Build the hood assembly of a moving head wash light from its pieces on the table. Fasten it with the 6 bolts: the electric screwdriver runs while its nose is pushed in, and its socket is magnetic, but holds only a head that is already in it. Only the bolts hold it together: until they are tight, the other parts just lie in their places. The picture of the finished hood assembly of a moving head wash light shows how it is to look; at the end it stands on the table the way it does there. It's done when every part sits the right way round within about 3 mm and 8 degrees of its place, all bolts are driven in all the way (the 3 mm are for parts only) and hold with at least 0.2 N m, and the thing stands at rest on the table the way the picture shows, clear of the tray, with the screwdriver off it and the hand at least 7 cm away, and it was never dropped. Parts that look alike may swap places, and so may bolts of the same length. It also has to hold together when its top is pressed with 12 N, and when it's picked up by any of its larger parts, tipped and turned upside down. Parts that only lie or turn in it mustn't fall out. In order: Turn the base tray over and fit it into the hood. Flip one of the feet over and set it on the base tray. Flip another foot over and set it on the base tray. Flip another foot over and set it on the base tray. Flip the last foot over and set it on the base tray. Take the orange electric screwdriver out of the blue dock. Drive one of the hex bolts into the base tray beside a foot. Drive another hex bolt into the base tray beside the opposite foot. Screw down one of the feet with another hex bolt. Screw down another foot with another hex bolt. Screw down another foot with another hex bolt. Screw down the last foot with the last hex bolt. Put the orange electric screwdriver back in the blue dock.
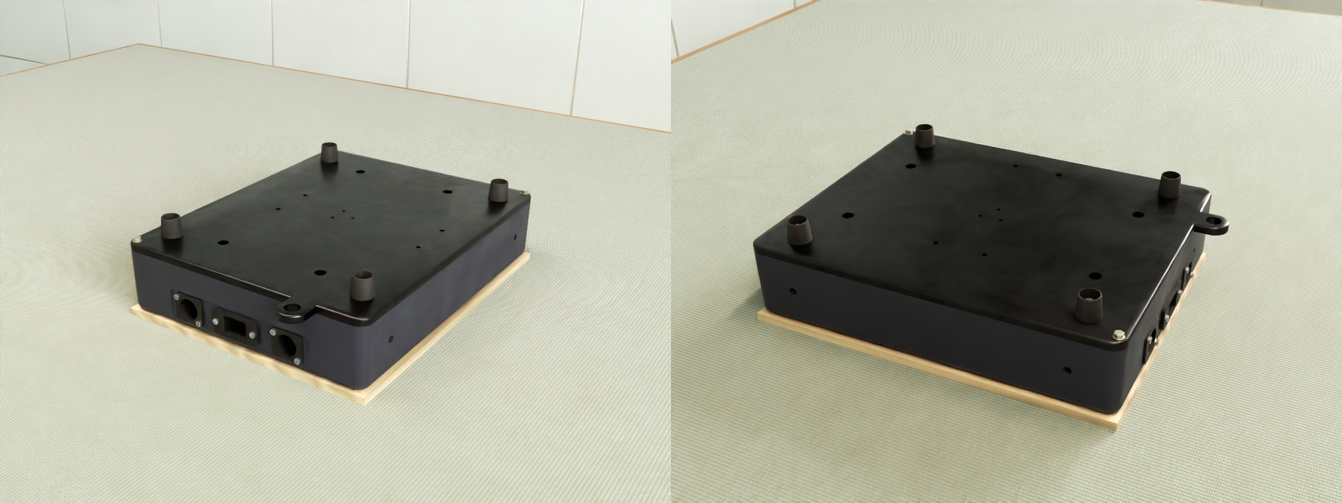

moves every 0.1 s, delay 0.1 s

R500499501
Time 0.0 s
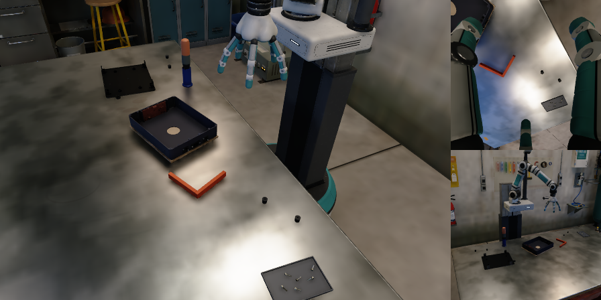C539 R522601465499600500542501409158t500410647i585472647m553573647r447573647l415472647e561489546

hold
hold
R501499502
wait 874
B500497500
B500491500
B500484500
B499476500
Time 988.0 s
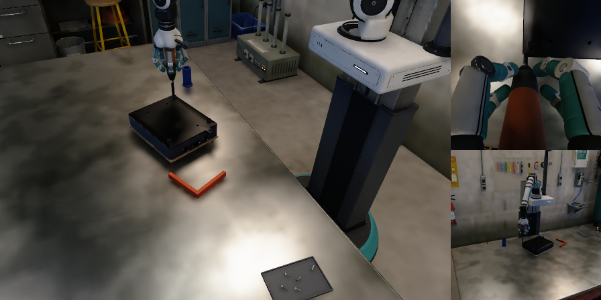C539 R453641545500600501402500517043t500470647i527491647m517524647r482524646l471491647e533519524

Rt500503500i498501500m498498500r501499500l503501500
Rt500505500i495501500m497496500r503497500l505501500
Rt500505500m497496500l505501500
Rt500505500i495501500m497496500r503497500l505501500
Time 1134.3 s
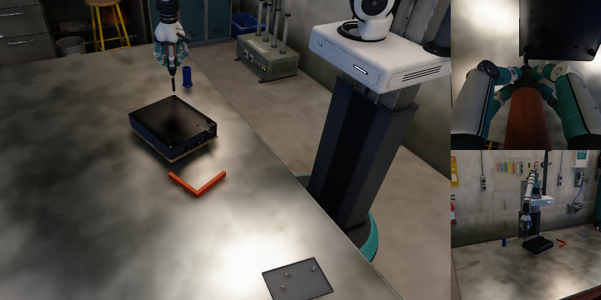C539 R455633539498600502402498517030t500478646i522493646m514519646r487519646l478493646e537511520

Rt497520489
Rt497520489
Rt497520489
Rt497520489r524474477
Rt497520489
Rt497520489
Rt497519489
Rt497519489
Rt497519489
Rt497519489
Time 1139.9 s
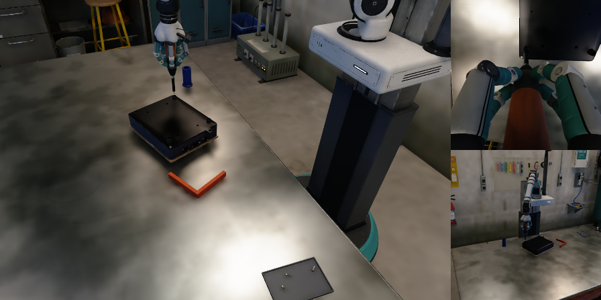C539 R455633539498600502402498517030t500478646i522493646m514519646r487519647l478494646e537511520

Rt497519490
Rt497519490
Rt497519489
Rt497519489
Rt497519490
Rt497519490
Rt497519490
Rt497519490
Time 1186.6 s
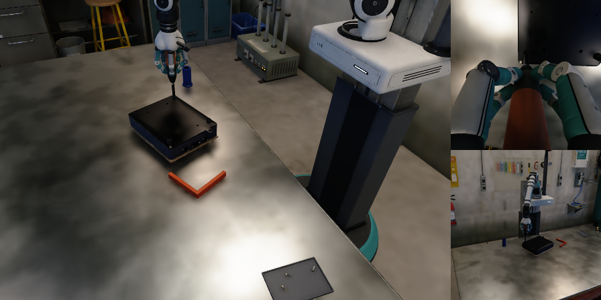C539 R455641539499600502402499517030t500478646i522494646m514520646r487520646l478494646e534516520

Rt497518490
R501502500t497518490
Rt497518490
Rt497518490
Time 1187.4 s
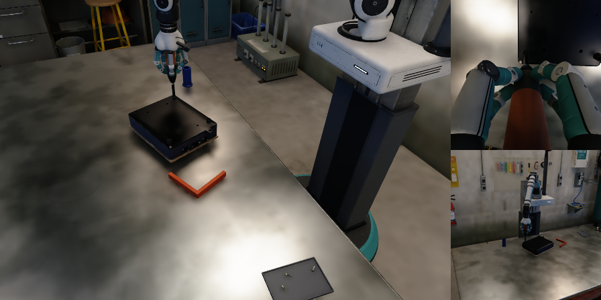C539 R455641539499600502402499517030t500478646i522494646m514520646r487520646l478494646e534516520

Rt497518490
Rt497518490
Rt497518490
Rt497518490
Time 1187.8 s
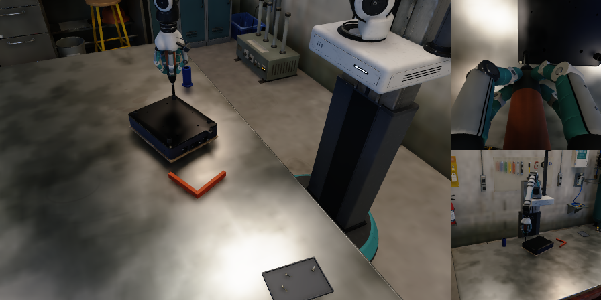C539 R455641539499600502402499517030t500478646i522494646m514520646r487520646l478494646e534516520

Rt497518490
Rt497518490
Rt497518490
Rt497518490
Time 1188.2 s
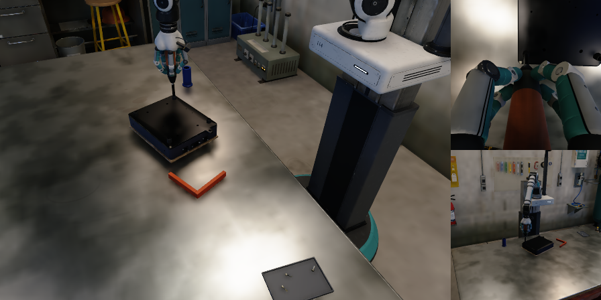C539 R455641539499600502402499517030t500478646i522494646m514520646r487520646l478494646e534516520

Rt497518490
Rt497518490
Rt497518490
Rt497518490
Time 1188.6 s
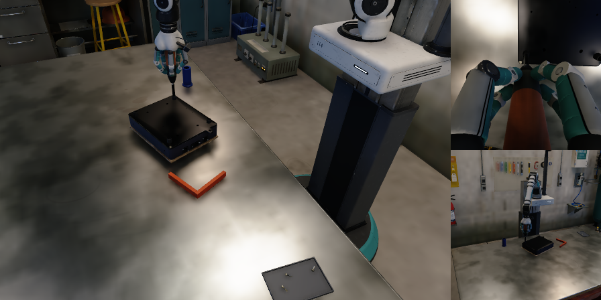C539 R455641539499600502402499517030t500478646i522494646m514520646r487520646l478494646e534516520

Rt497518490
Rt497518490r523473477
Rt497518490
Rt497518490
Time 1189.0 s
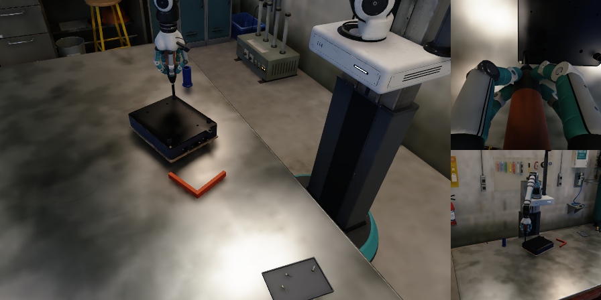C539 R455641539499600502402499517030t500478646i522494646m514520646r487520646l478494646e534516520

Rt497518490
Rt497518490
Rt497518490
Rt497518490m480474480
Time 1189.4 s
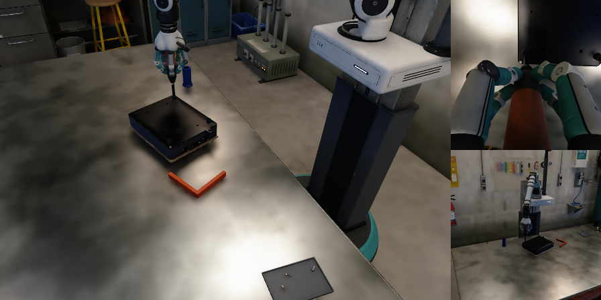C539 R455641539499600502402499517030t500478646i522494646m514520646r487520646l478494646e534516520

Rt497518490
Rt497518490
Rt497518490m479475479l530510479
Rt497518490
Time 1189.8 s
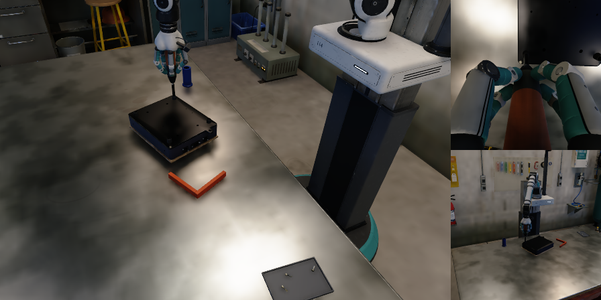C539 R455641539499600502402499517030t500478646i522494646m514520646r487520646l479494646e534516520

Rt497518490
Rt497518490
Rt497518490l530510480
Rt497518490
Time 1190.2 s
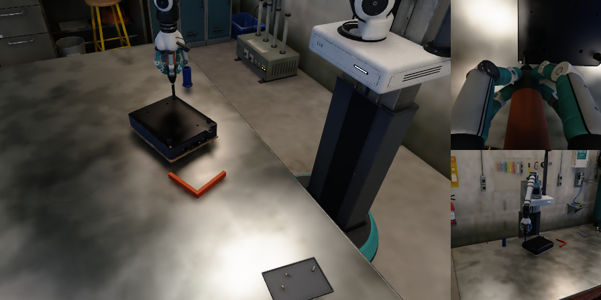C539 R455641539499600502402499517030t500478646i522494646m514520646r487520646l479494646e534516520

Rt497518490
Rt497518490
Rt497518490
Rt497518490
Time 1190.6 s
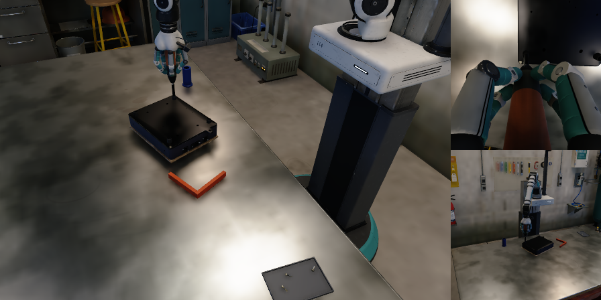C539 R455641539499600502402499517030t500478646i522494646m514520646r487520646l479494646e534516520

Rt497518490
Rt497518490
Rt497518490
Rt497518490
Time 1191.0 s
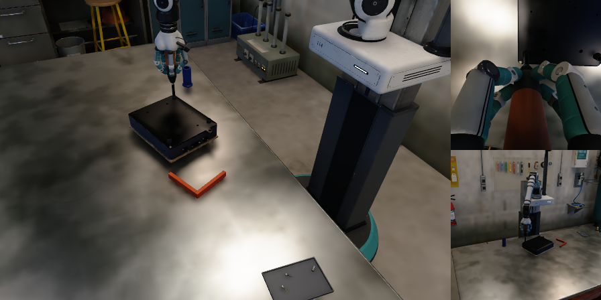C539 R455641539499600502402499517030t500478646i522494646m514520646r487520646l479494646e534516520

Rt497518490i473514481
Rt497518490
Rt497518490
Rt497518490
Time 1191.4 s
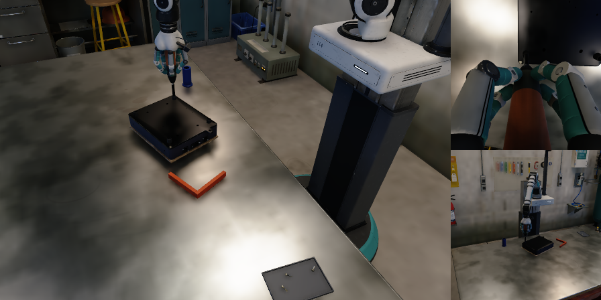C539 R455641539499600502402499517030t500478646i522494646m514520646r487520646l479494646e534516520

Rt497518490
Rt497518490
Rt497518490
Rt497518490
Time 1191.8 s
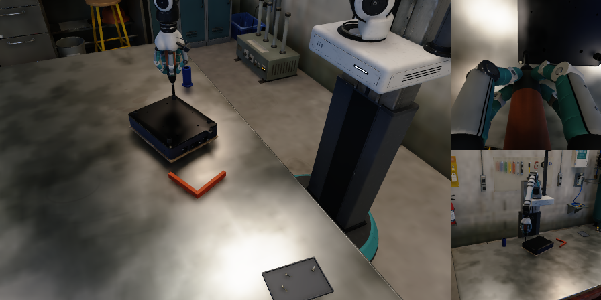C539 R455641539499600502402499517030t500478646i522494646m514520646r487520646l479494646e534516520

Rt497518490
Rt497518490
Rt497518490
Rt497518490
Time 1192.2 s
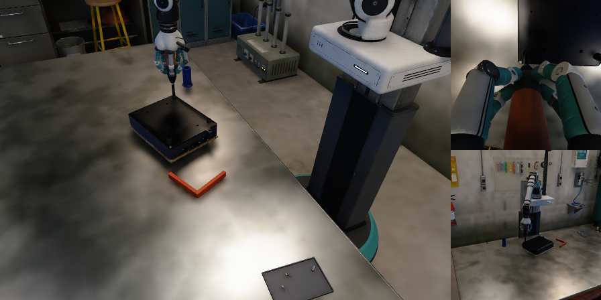C539 R455641539499600502402499517030t500478646i522494646m514520646r487520646l479494646e534516520

Rt497518490
Rt497518490
Rt498518490
R502501499t498518490r522473477
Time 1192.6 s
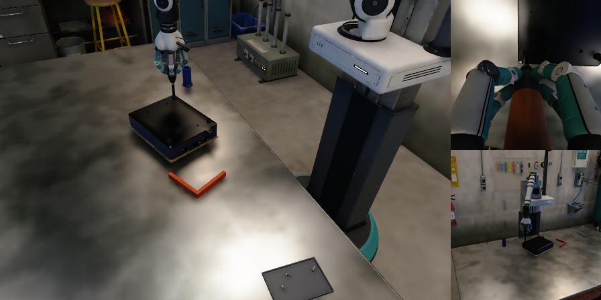C539 R455641539499600502402499517030t500478646i522494646m514520646r487520646l479494646e534516520

R502498499t498518490
R502496500t498518490
R502494500t498518490
R502492500t498518490
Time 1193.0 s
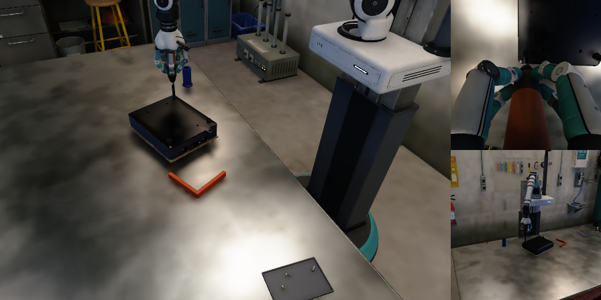C539 R455640539499600502402499517030t500478646i522494646m514520646r487520647l478494646e535515520

R501489500t498519490l531510479
R501486500t498519490
R501484500t498519490
R501482500t498519490
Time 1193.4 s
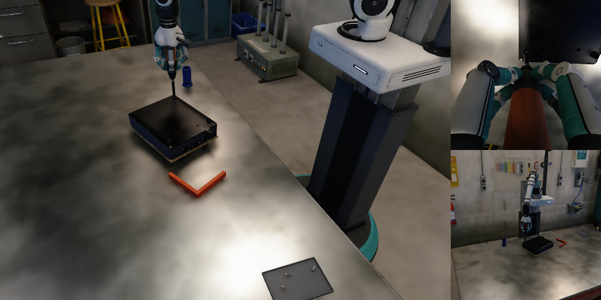C539 R455636539499600501402499517030t500478646i522494646m514520646r487520647l479494646e536513520

R501483500t498519490
R504489496t498519490
R507494487500498500500t498519490
R511497479500496500500t498519490
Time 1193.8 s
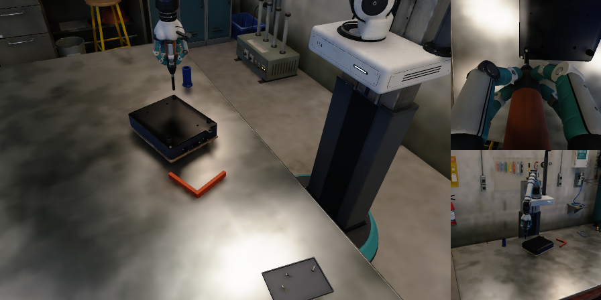C539 R456631538499600501401499517030t500478646i522494646m514520646r487520647l479494646e538511519

R512499477500495500500t498519490
R513500476500495500500t498519489
R514499473500495500500t498519489
R518499467500494500500t498519489
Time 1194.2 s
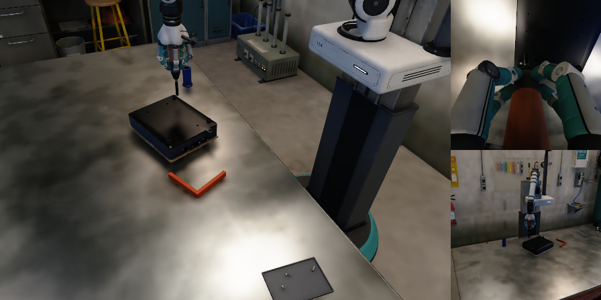C539 R460632528499600502400499510030t500478646i522494646m514520646r487520647l479494646e540507515

R521498459500492500500t498519489i472513480
R524498453500491500500t498519489
R524498450500491500500t498519489
R524499451499492500500t498519490
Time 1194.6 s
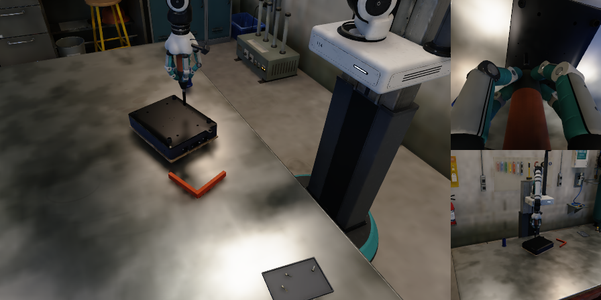C539 R470632507499600502400499497030t500478646i522494646m514520646r487520647l479494646e546500505

R524499452499492500500t498519490r523473477
R524499453499491500500t498519489l530511479
R523499453500491500500t498519489
R522500454500491499500t498519489
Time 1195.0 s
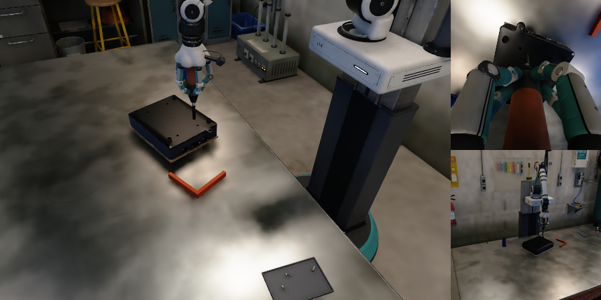C539 R480633486498600501401498484030t500478646i522494646m514520646r487520647l479494646e551496496

R521500454499491499500t498519489
R521500454499491500500t498519489
R521499455499491500500t498519489
R522498455500491500500t498519489
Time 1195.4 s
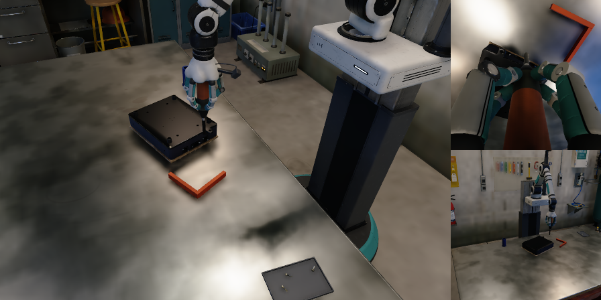C539 R489633466498600501404499471030t500478646i522494646m514520646r487520647l479494646e554495487

R523498454500492500500t498519489
R524499453499492500500t498519489
R523499452499491500500t498519489
R522498453499491500500t498519490
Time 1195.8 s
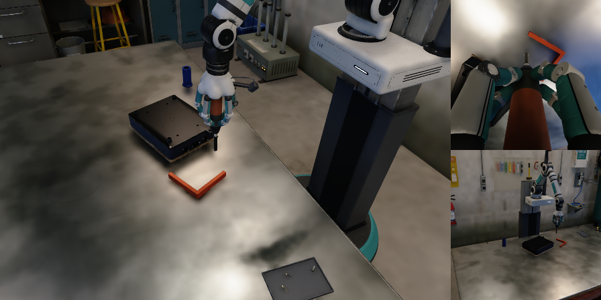C539 R497634448498600501408499461030t500478646i522494646m514520646r487520647l479494646e558494480

R521498454499491499500t498519490
R522499455499491499500t498519489
R522499454499491500500t498519489
R522499454500491500500t498519489
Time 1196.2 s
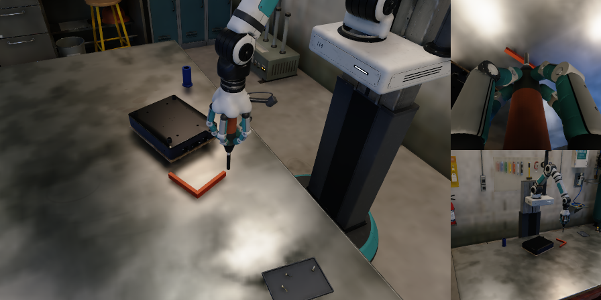C539 R507634428499600500414499449030t500478646i522494646m514520646r487520647l479494646e562495471

R521499455500491500500t498519489
R521498455499492500500t498519489
R521498454499492500500t498519489
R521498453499491500500t498519489
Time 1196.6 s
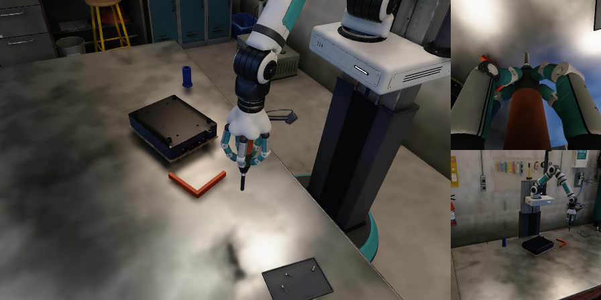C539 R516634408498600501421499438030t500478646i522494646m514520646r487520647l479494646e565498462

R522499453499491500500t498519489i472512480
R522499453499491500500t498519489
R523499454499491500500t498519490m478475479
R524499453499491500500t498519490
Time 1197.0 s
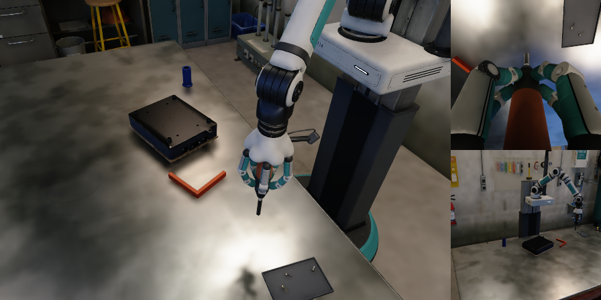C539 R526635384498600500432499427030t500478646i522494646m514520646r487520647l479494646e570505449

R524500453500491500500t498519489
R523504454500491500500t498519489
R520513457499490500500t498519489
R516522466499490500500t498518489r524474476
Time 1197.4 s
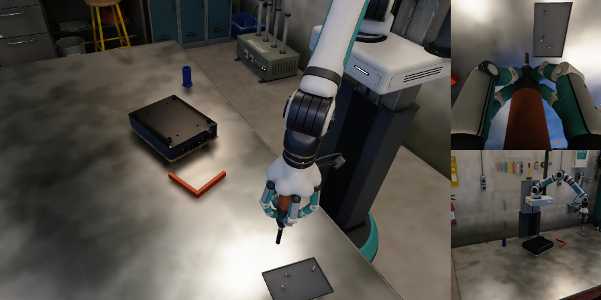C539 R536638364498600500442499418030t500478646i522494646m514520646r487520647l479494646e574515438

R510531480499492500500t498518489
R506533492499495500500t498518490
R502525499t498518490
R501512501499499500500t498518490
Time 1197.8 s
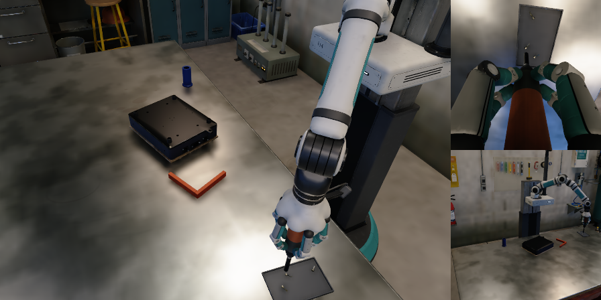C539 R539651358498600500449499414030t500478646i522494646m514520646r487520647l479494646e573525432

R501503502t498518490
Rt498518490
Rt498518490
Rt498518490
Rt498518490i472512481
Rt498518490
Rt498518490
Rt498518490
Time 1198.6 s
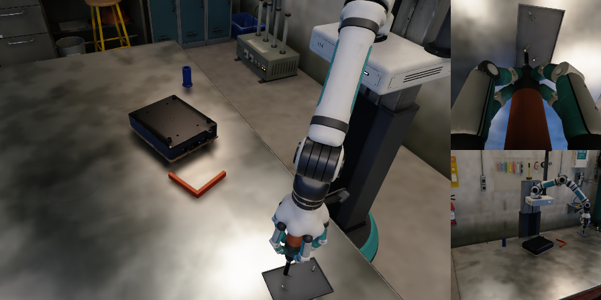C539 R539653358498600499450499414030t500478646i522494646m514520646r487520647l479494646e573526432

Rt498518490
Rt498518490m478475478
Rt498518490
Rt498518490
Rt498518490
Rt498518490
Rt498518490
Rt498518490
Rt498518490
Rt498518490
Rt498518490
Rt498518490l530511480
Rt498518490
Rt498518490
Rt498518490
Rt498518490
Rt498518490m477475478
Rt498518490
Rt498518490
R501498502t498518490
R502500503t498518490
R504501505t498518490
R504502505t498518490
R504502504t498518490
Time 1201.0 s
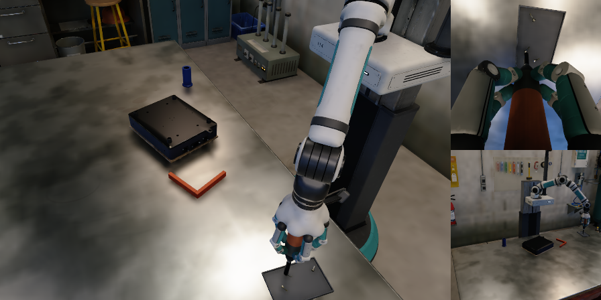C539 R540654359498600500450499414030t500478646i522494646m514520646r487520647l479494646e573525432

R503502503t498518490
R501501502t498518490
R500500502t498518490
R501500502t498518490
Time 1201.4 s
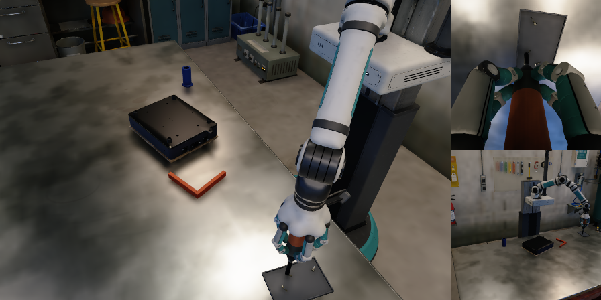C539 R541655360498600499450499414030t500478646i522494646m514520646r487520647l479494646e574526431

Rt498518491
Rt498518491
Rt498518490
Rt498518490i472511481
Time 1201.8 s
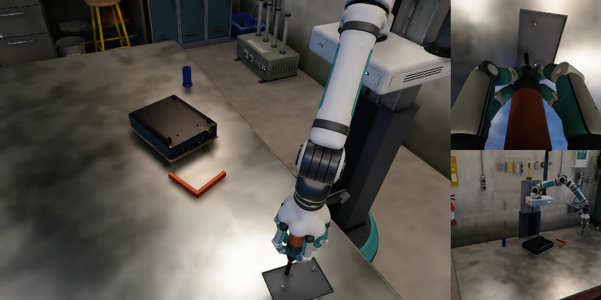C539 R541655360498600499450498414030t500478646i522494646m514520646r487520647l479494646e574526431

Rt498518490
Rt498518490
Rt498518490
Rt498518490
